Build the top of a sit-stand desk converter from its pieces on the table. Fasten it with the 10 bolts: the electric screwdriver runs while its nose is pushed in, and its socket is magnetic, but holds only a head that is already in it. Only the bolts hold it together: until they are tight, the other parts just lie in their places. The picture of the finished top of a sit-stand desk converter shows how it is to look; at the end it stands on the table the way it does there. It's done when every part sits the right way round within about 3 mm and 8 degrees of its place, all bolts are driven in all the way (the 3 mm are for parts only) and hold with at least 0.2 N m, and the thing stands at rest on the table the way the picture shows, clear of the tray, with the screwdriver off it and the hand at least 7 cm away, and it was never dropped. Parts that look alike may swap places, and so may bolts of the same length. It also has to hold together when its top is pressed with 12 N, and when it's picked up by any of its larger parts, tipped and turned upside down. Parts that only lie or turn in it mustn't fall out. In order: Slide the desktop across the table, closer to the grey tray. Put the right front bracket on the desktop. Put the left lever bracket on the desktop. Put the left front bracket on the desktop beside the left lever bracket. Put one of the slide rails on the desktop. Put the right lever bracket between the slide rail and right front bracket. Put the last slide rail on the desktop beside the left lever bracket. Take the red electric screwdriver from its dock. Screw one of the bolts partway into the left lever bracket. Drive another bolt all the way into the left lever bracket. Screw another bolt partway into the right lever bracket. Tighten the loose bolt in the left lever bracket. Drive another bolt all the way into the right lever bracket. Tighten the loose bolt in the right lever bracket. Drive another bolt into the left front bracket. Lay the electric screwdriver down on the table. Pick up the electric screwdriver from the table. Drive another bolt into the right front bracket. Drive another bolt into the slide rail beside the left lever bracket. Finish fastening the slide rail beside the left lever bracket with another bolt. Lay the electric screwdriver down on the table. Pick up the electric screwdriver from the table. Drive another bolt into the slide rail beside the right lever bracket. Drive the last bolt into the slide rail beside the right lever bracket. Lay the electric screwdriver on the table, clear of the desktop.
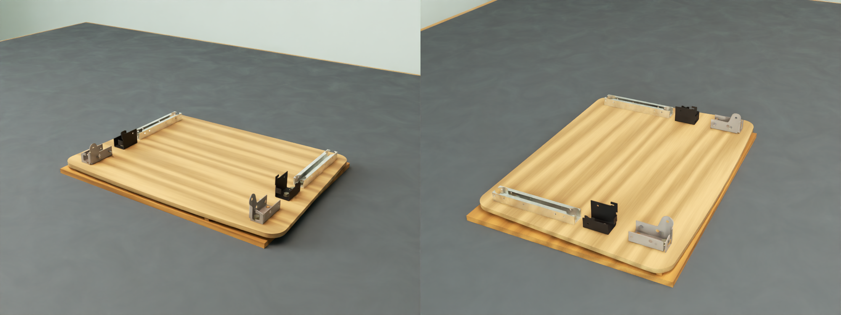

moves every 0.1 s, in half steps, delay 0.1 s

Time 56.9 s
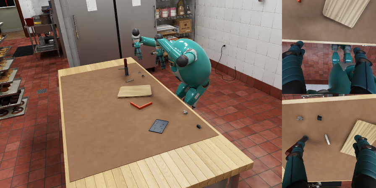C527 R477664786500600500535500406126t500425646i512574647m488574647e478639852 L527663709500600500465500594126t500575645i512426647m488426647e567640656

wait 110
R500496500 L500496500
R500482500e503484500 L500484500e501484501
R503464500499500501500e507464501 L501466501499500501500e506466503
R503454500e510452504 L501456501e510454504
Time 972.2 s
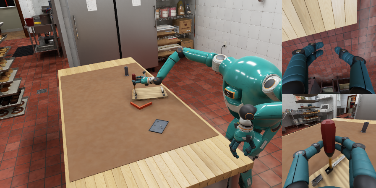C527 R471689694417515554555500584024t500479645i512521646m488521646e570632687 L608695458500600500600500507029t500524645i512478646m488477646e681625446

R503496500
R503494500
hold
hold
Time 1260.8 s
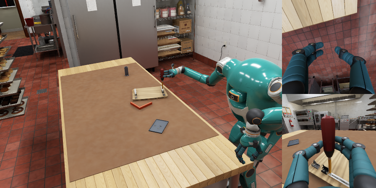C527 R533688705417498444444499583024t500479645i512520646m488520646e636701689 L611695449500600500600500507029t500524645i512478646m488477646e684626437

hold
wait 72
R500494500
R497474497
R490456487503502497500
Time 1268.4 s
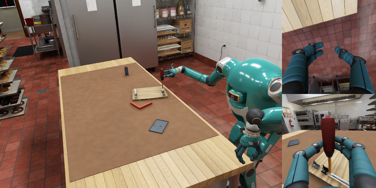C527 R532685705417498444444499583024t500479645i512520646m488520646e636701690 L611695449500600500600500507029t500524645i512478646m488477646e684626437

R469462461507508490500
R447478434510514482500
R437490421511516480500
R436496417513518479500
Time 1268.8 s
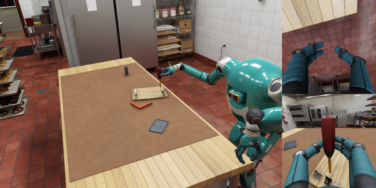C527 R522680693413511451451499587024t500479645i512520646m488520646e637698692 L611695449500600500600500507029t500524645i512478646m488477646e684626437

R437500418511518477500
R442502420511518477500
R449504421508516477500
R456504425508516477500
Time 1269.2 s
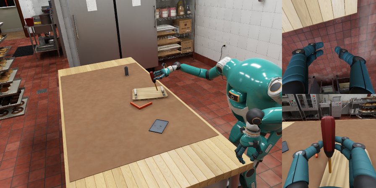C527 R510681675412530464462500593024t500479645i512520646m488520646e632687699 L611695449500600500600500507029t500524645i512478646m488477646e684626436

R459504431508516480500
R462504434507514482500
R466506435506514480500
R469506435506514480500
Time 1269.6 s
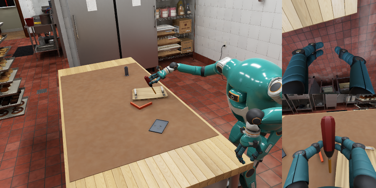C527 R501683661414545476472499596024t500479645i512520646m488520646e618682699 L611695449500600500600500507029t500524645i512478646m488477646e684626436

R471506435504514479500
R474508435504514479500
R474510432504514479500
R474510429504514479500
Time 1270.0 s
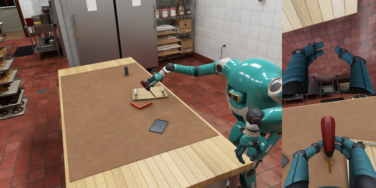C527 R495686647420559486483500599024t500479645i512520646m488520646e600678693 L611695449500600500600500507029t500524645i512478646m488477646e684626436

R476512428503514477500
R478514425501514479500
R481514419501516479500
R484514417501516476500
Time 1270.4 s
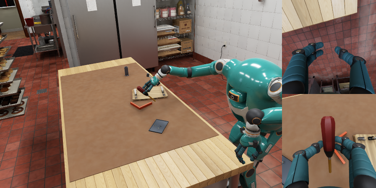C527 R490690631430571497495500600024t500479645i512520646m488520646e582676679 L611695449500600500600500507029t500524645i512478646m488477646e684626436

R484514414500514475500
R487516411498514476500
R490516408500516477500
R491518404498516476500
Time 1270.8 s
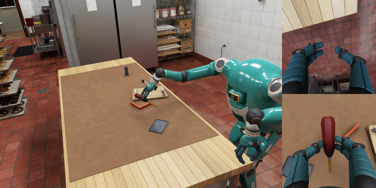C527 R487694612445583504507500600024t500479645i512520646m488520646e568676658 L611695449500600500600500507029t500524645i512478646m488477646e684626436

R490520400497516475500
R491524398496516476500
R494528401496516479500
R495534411497514480500
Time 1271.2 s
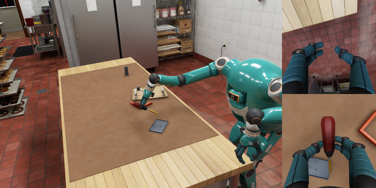C527 R486700590462592508519500598024t500479645i512520646m488520646e560673632 L611695449500600500600500507029t500524645i512478646m488477646e684626436

R497544441499508487500e494488438
R497550472499504496500
R499542493499502499500
R501526499
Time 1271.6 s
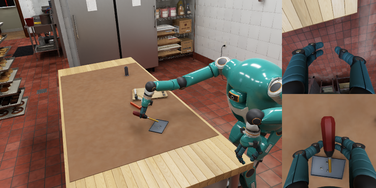C527 R485710581469595508524499597024t500479645i512520646m488520646e560672623 L611695449500600500600500507029t500524645i512478646m488477646e684626437

R503512500
hold
R500498500
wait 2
R500498500
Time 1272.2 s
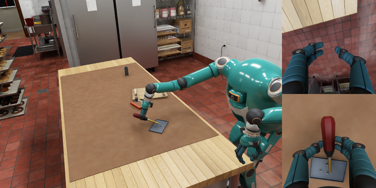C527 R485712581468595508523499597024t500479645i512520646m488520646e560673623 L611695449500600500600500507029t500524645i512478646m488477646e684626437

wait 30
Ri500484495
hold
hold
Ri500483494
hold
hold
hold
hold
hold
hold
hold
hold
hold
hold
hold
hold
hold
hold
hold
hold
hold
hold
hold
hold
hold
hold
hold
Re503506494
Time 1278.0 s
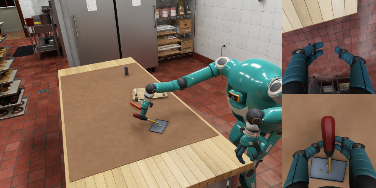C527 R485712581468595508523499597024t500479645i512520646m488520646e560673623 L611695449500600500600500507029t500524645i512478646m488477646e684626437

Re510518482
Re514526472
Re515526467
Re517524466
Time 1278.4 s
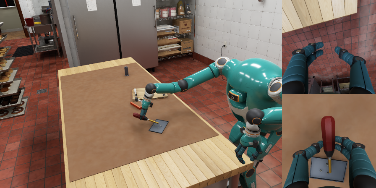C527 R485712581468595508523500597024t500479645i512520646m488520646e563678618 L611695449500600500600500507029t500524645i512478646m488477646e684626437

Re515520465
Re515516462
Re517514460
Re517510460
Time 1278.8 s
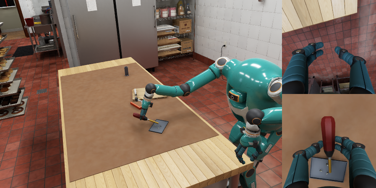C527 R485712582468595508523500597024t500479645i512520646m488520646e566682610 L611695449500600500600500507029t500524645i512478646m488477646e684626437

Re517508460
Re515504459
Re517500457
Re517498457
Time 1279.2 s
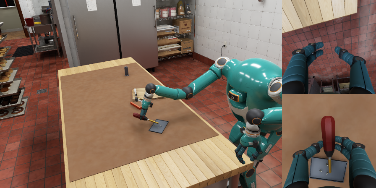C527 R485712582468595508523500597024t500479645i512520646m488520646e570683601 L611695449500600500600500507029t500524645i512478646m488477646e684626437

Re515496459
R500498500e515492459
Re514486458
Re514484460
